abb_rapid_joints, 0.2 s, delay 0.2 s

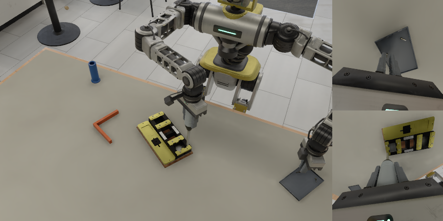R joints 97 7 -89 71 -84 94 -86, 489 10 975, 0 0 -100, -50 -87 0, 38. L joints 66 81 -86 99 -97 71 132, 371 447 799, -1 0 -100, 91 41 -1, 10. Torso joints 376. Base. Camera 1163 249 1799, -61 -30 -74, -45 89 0
T_ROB_R: MoveAbsJ [96.7,7.3,-89.4,71.3,-84.1,93.5,-85.9], vmax, fine, tool0;
T_ROB_R: g_MoveTo 37.6;
T_ROB_L: MoveAbsJ [65.9,81.2,-86.0,98.8,-96.8,71.3,132.3], vmax, fine, tool0;
T_ROB_L: g_MoveTo 10.1;
Set_torso [375.6];
Set_base [0.0,0.0,0.0];

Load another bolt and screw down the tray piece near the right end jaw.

T_ROB_R: MoveAbsJ [96.5,7.4,-89.5,71.4,-84.2,93.3,-85.8], vmax, fine, tool0;
T_ROB_R: g_MoveTo 27.6;
